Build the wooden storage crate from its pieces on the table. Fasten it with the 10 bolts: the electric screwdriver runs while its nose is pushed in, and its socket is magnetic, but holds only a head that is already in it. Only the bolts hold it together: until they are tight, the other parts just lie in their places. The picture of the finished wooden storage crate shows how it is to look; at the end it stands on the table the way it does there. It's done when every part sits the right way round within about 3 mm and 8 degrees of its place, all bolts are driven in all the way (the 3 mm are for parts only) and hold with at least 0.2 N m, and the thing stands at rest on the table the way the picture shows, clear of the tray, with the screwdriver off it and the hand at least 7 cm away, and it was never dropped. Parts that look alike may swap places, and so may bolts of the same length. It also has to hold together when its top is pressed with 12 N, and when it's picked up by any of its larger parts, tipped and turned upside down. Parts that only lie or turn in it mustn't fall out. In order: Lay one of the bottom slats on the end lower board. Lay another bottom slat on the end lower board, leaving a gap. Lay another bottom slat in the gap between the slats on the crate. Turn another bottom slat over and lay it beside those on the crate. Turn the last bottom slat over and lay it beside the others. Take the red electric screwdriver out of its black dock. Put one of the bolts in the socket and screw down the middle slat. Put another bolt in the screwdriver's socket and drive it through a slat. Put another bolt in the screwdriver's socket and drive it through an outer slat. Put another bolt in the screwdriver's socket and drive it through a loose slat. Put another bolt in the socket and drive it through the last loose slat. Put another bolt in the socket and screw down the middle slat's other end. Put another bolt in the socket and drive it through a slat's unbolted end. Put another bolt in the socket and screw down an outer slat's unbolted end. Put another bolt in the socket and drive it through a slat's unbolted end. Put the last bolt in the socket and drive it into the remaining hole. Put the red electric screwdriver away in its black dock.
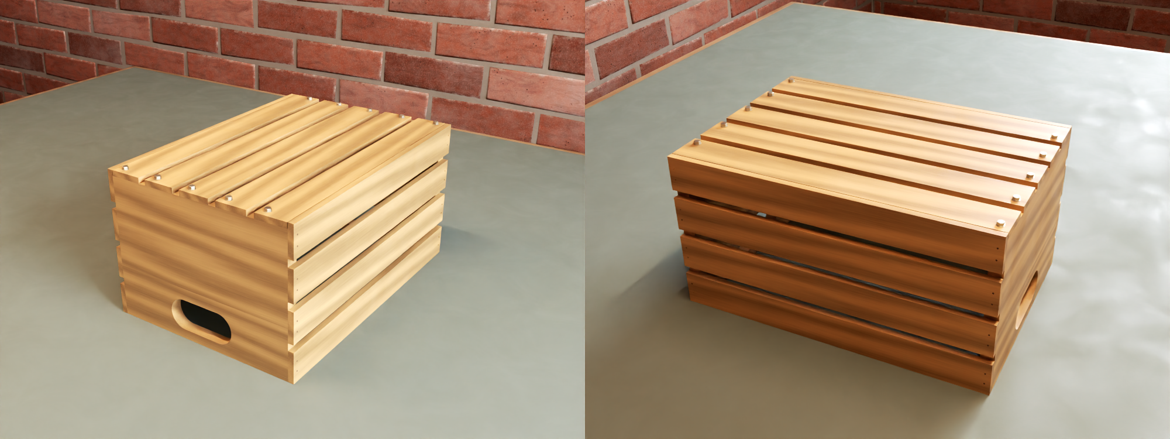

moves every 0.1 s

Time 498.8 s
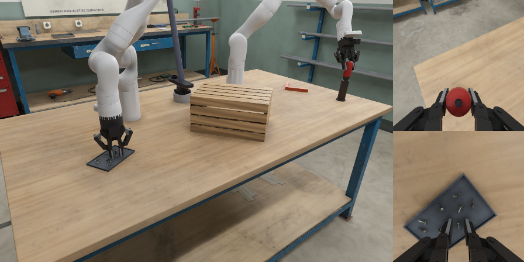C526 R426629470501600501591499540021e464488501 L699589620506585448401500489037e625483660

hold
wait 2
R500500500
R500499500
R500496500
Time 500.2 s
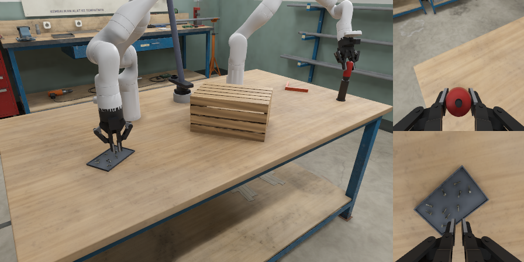C526 R428620466501600501592499540011e466485506 L699589620506585448401500489037e625483660

hold
hold
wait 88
R499499502500503500500
R496498508500511500500
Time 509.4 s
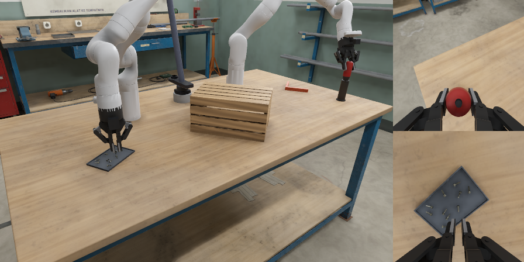C526 R427620467501600501593499537011e466485506 L699589620506585448401500489037e625483660

R493498513500517500500
R492501516500519500500
R492503514500517500500
R494504511500514500500
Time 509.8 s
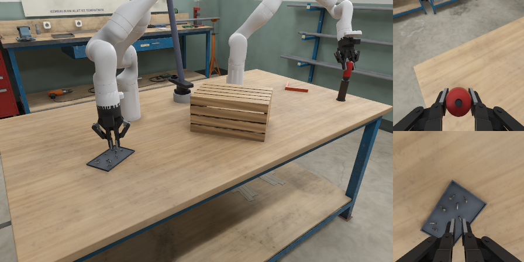C526 R425620472501600501599499514011e467485507 L699589620506585448401500489037e625483660

R495503506500509500500
R498502504
R499501501500501500500
hold
hold
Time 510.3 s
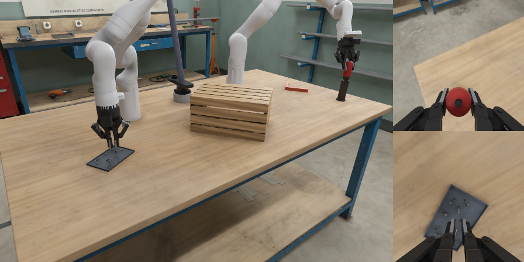C526 R423621474501600501600499506011e467485507 L699589620506585448401500489037e625483660

hold
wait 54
R501502500500498500500
R501505501500495500500
R500506502500494500500
